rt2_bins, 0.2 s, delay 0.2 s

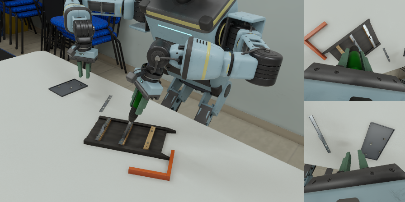R 427 -273 848, 0 0 -100, 47 -88 0, 22. L 555 138 918, 14 -25 -96, -34 -92 19, 31. Base. Camera 1243 707 1461, -70 -51 -50, -63 77 8

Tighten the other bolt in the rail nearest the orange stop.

0 128 128 128 128 128 128 204 127 130 127 124 127 127 255 128 128 128
